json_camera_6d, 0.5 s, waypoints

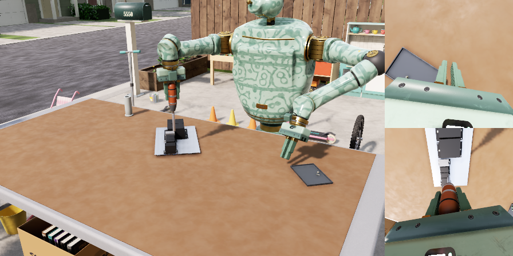R -84 -131 1485, 4 93 36, 97 -12 23, 35. L 355 105 1358, -36 93 0, -49 -19 85, 11. Base. Camera 662, -3 -93 -37
{"right": {"position": [-0.084, -0.131, 1.485], "rotation": [-0.259, -0.336, 0.906, 0.965, -0.125, 0.229], "gripper": 0.035}, "left": {"position": [0.355, 0.105, 1.358], "rotation": [-0.790, -0.309, -0.530, -0.494, -0.193, 0.848], "gripper": 0.011}, "base": [0.000, 0.000, 0.000]}

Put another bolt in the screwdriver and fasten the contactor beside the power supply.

{"right": {"position": [-0.127, -0.102, 1.518], "rotation": [-0.250, -0.338, 0.907, 0.968, -0.119, 0.222], "gripper": 0.000}, "left": {"position": [0.449, 0.135, 1.307], "rotation": [-0.926, 0.087, -0.367, -0.375, -0.309, 0.874], "gripper": 0.011}, "base": [0.000, 0.000, -0.001]}
